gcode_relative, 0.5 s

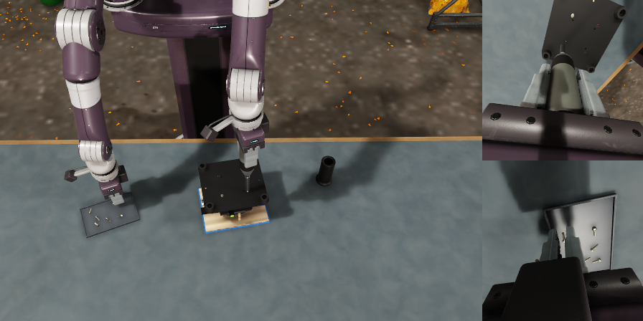R 475 -222 30, 0 1 -100, 94 34 0, 12. L 517 138 272, -1 2 -100, -95 -30 1, 36. Base. Camera 1145 117 1101, -59 1 -81, 2 100 -1

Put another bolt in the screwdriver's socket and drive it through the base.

T2 G91 G1 X0.0 Y-0.1 Z-7.8 A0.0 B0.0 C0.0 S25.9
